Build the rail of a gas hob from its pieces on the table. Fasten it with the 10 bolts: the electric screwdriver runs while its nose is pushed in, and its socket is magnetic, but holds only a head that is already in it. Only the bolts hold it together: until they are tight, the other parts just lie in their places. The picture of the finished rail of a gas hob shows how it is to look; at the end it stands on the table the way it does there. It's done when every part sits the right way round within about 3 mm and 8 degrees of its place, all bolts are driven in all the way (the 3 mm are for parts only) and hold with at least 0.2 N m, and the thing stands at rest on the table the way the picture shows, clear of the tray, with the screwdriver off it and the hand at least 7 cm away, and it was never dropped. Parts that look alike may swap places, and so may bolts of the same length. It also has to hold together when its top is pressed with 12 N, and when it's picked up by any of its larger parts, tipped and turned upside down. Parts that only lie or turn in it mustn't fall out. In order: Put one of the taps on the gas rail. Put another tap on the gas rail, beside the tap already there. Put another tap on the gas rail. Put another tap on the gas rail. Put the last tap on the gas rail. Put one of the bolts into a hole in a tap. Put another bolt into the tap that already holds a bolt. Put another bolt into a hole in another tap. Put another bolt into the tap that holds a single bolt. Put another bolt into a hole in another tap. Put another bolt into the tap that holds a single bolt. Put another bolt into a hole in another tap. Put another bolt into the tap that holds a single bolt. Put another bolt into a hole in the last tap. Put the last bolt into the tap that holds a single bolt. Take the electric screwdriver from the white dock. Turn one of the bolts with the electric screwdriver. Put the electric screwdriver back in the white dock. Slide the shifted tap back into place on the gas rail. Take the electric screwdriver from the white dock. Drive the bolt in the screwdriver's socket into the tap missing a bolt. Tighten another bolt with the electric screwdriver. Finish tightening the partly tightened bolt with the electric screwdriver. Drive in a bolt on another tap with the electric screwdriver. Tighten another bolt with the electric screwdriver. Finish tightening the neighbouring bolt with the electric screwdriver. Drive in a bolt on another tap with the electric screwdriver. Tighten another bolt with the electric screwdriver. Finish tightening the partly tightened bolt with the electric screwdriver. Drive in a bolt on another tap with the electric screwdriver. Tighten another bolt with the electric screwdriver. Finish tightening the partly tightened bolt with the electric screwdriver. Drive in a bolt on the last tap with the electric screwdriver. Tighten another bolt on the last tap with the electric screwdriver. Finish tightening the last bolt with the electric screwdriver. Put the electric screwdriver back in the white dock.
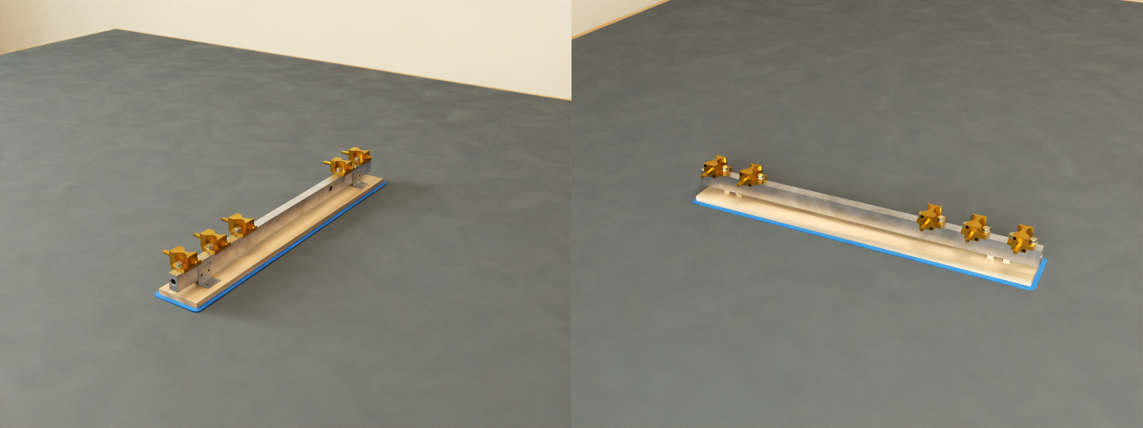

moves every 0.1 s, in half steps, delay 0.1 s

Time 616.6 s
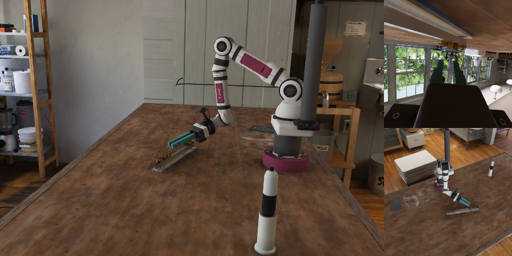C515 R487602568420534451552497414016

R565502597525468471500
R568504597527466470500
R569506598529464470500
R573508600535462470500
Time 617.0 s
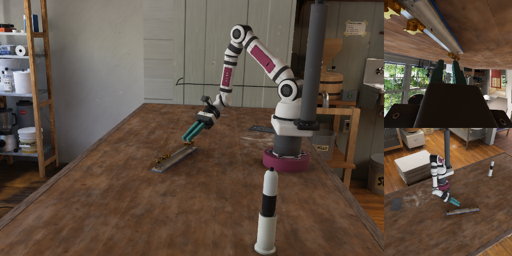C515 R501601587442556441570498429016

R573508600539460471500
R572508601541460473500
R572510604544458475500
R573512605545458477500
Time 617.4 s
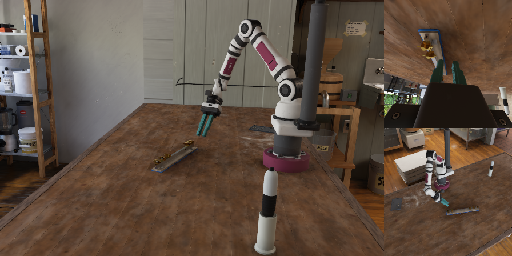C515 R516603608471580447587500451016

R569512607546458481500
R565510608546456484500
R562508608548458488500
R559508608547460492500
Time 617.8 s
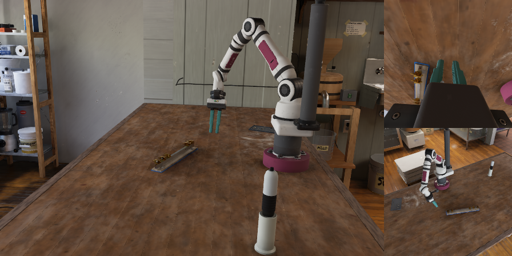C515 R530605630494595470598500480016

R559506605544462495500
R559506605542462497500
R561506607542464500500
R561506607540466502500
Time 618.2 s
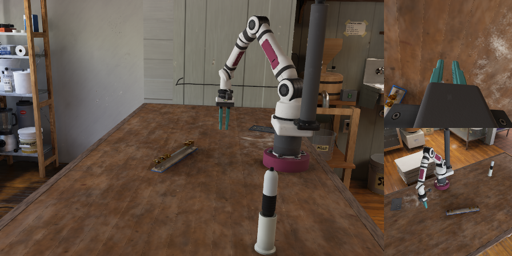C515 R543606652500600499600500507016

R562506605537468505500
R565506600534470505500
R562504591531474505500
R556504580527478504500
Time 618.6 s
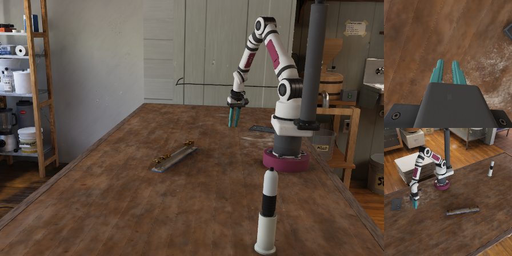C515 R556608672493597522596501529016

R552504564521484504500
R546504553518488504500
R543506545514490503500
R541508541511490503500
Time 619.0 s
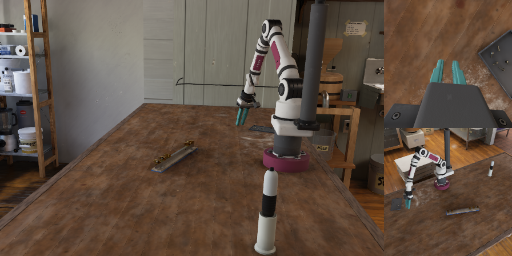C515 R565608685485593534592500540016

R541506541511490503500
R543506545513490504500
R550508555511488506500
R556512560511488506500
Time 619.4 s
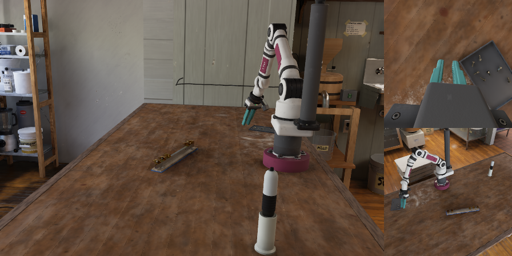C515 R574610694479590539588500547016

R553512557510492504500
R543512548507494501500
R532512536
R522512527
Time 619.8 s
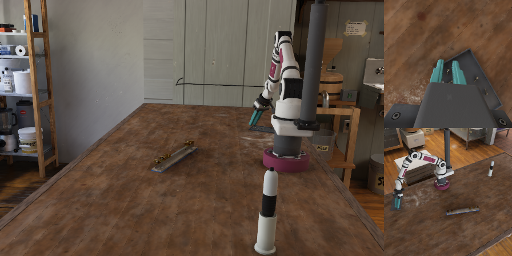C515 R585613705475587542585500552016

hold
R504502504
hold
hold
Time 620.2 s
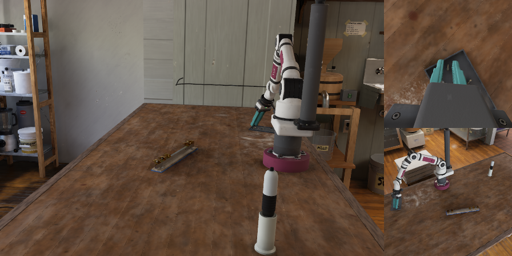C515 R587614707475587543585499552016

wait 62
R500502500500500500493
R499506501
R499510501
R500510500
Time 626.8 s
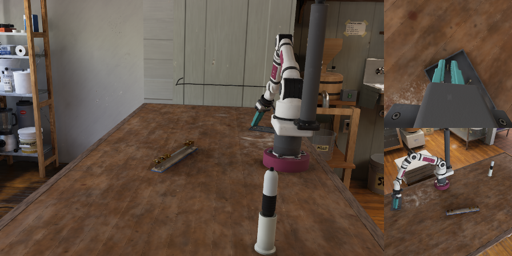C515 R587615707475587543585499552008

R501510501
hold
R500504500
hold
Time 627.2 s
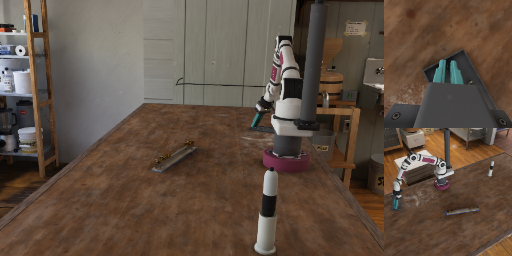C515 R587616708475587543585499552008

hold
R500500500500500500491
hold
hold
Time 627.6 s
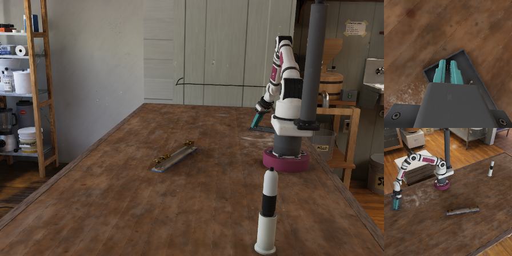C515 R587617708475587543585499552006

hold
hold
hold
hold
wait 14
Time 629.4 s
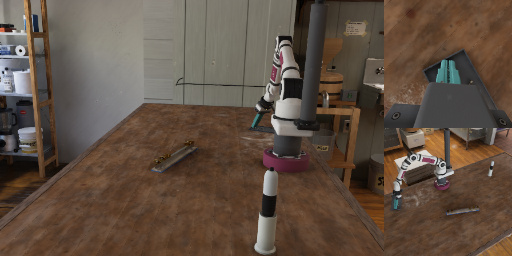C515 R587617708475587543585499552002

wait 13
R504498499
R508494497
R510496498
R507502499
R504506499
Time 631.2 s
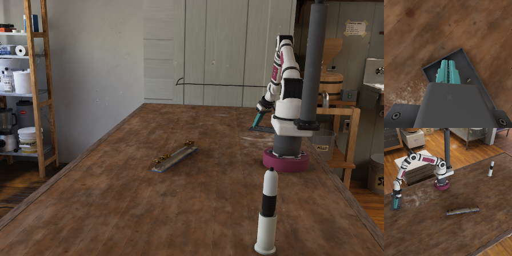C515 R588616707475587543585499552002

hold
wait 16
R500500500500500500515
R500500500500500500510
hold
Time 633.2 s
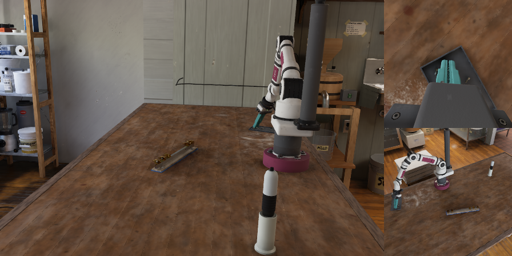C515 R589617707475587543585499552002

hold
hold
R501500499493500496500
R501498496483500492500
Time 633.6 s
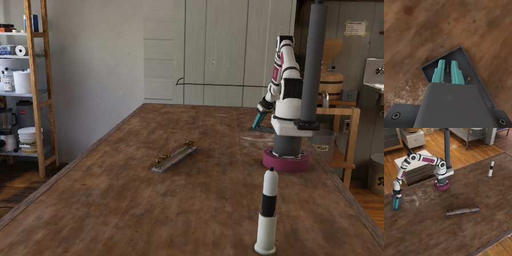C515 R589617707475587543585499552012

R501498493474500486500
R506502491469500481500
R508504491466500478500
R508504489466500478500
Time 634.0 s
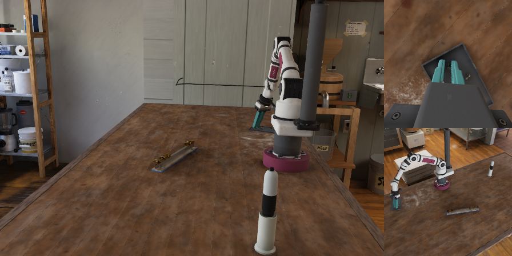C515 R589617706483595527585500552012

R508504489470500479500
R508504491476500482500
R506504494486500489500
R500506497
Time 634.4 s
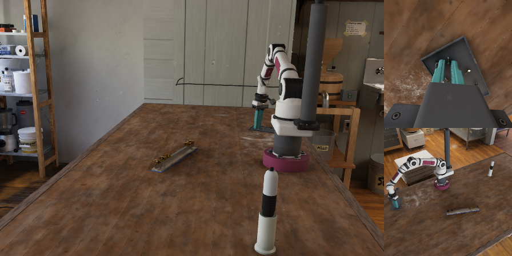C515 R591617704497600506585499552012

hold
hold
hold
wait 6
R500504500499500501495
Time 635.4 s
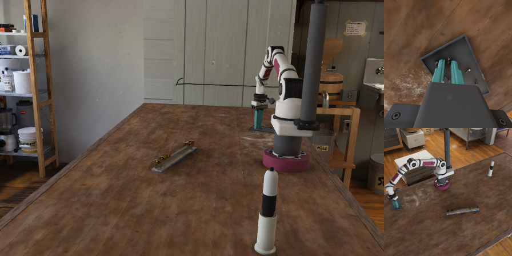C515 R591618703499600503585499552011

hold
hold
hold
hold
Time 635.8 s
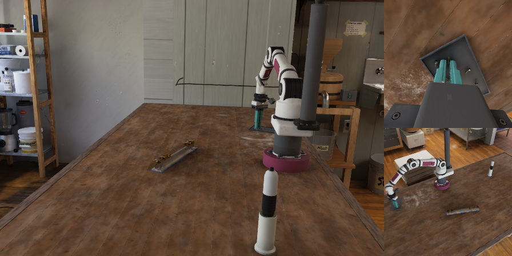C515 R591618704499600503585500552006

hold
R500502500501500501497
hold
hold
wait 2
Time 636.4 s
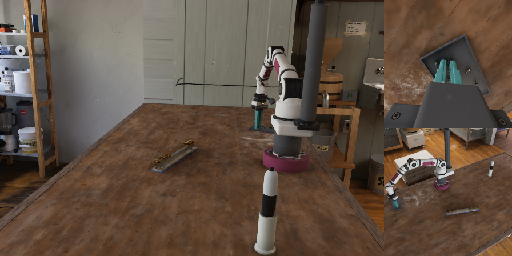C515 R591618704498600503585500552006

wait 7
R500500500
R500496500
R500492500
R497488497
R484480485499502499500
R469474469497504497500
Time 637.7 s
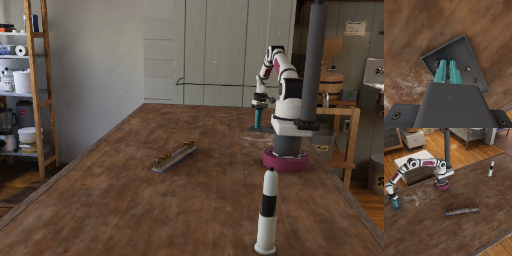C515 R591616703498600503585500552006

R448472447494508497500
R431474430490514496500
R423476422484518493500
R423480419482520493500
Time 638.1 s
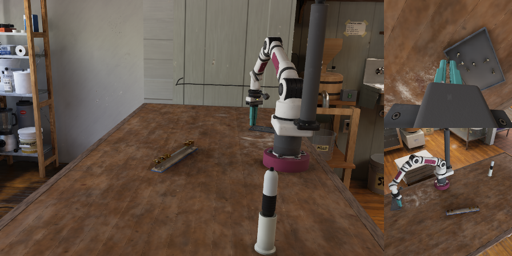C515 R581611693501600500588499547006

R424482412479524493500
R424484406477526495500
R425486405477528495500
R428490407476530496500
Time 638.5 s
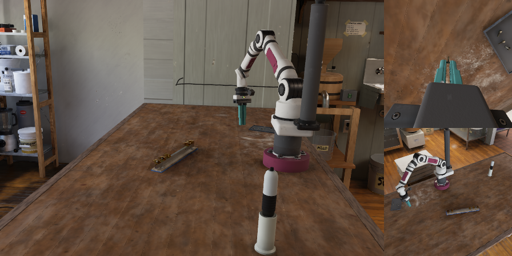C515 R565607676505599487595499532006

R430490406473530496500
R430488403470532499500
R430488400469534500500
R428490399469536500500
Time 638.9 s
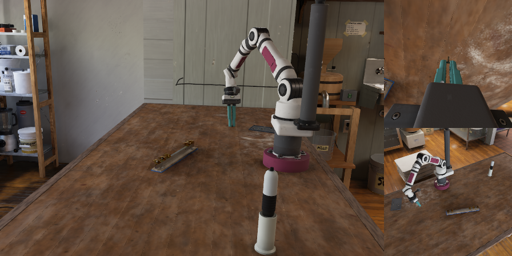C515 R550605656504595469599499510006

R428492396467538502500
R429494395466540506500
R431494396465542510500
R432494398465542510500
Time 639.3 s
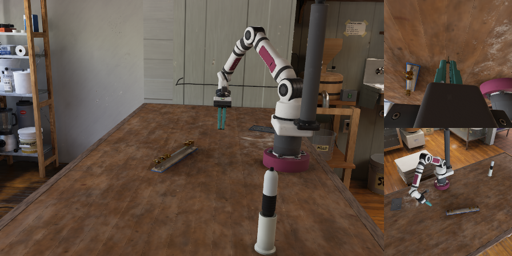C515 R536603635493586450599499484006

R431492399465544513500
R430492400465544516500
R428492405468544519500
R428492407469544520500
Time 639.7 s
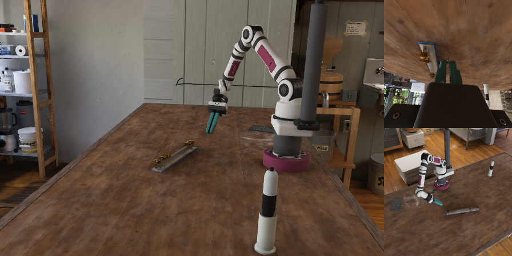C515 R521602614469571437589500455006

R428494407472542523500
R428496407473540524500
R430498409476538524500
R430498412480536523500
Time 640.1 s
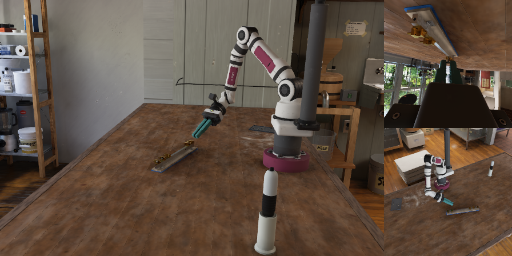C515 R506601594441551438572500431006

R433502412482534521500
R435504412485532521500
R441508417489528520500
R448510424493522516500
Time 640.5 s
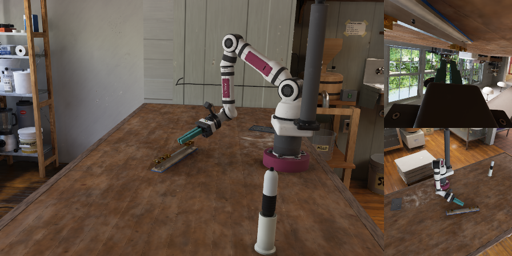C515 R491601575421534449554500416006

R457512435494516511500
R465514447496510507500
R474514464
R480512478
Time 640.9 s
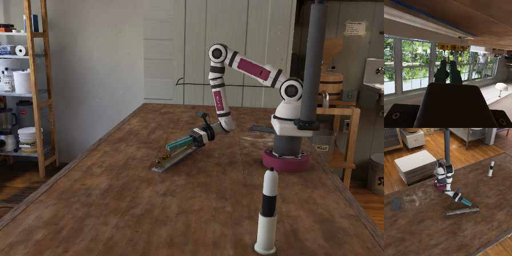C515 R482604561413525458543500410006

R489508489
hold
hold
hold
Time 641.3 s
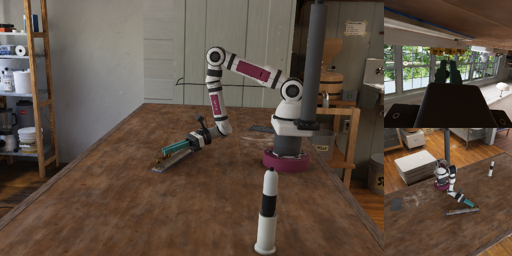C515 R479606558412524458543500410006

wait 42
R500502500
R500506500
R500510500500498500500
R500510500
R500506500501498499500
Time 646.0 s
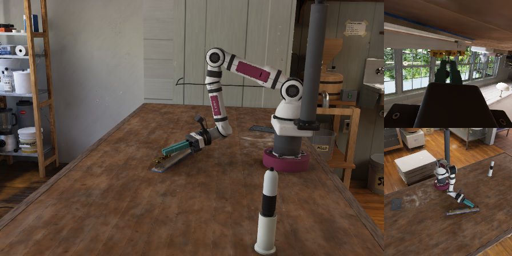C515 R479607558413524458543500410006

R500504500
hold
hold
R500500500
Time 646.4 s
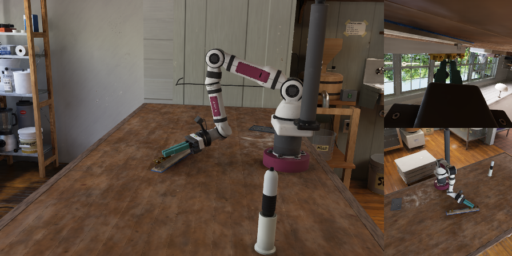C515 R479608558413525457544500410006

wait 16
R500500500500500503500
hold
R500500500500502503500
hold
hold
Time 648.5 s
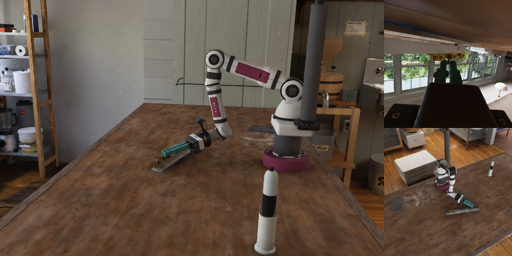C515 R479608558413524458544501410006

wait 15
R500500500500500500503
hold
hold
hold
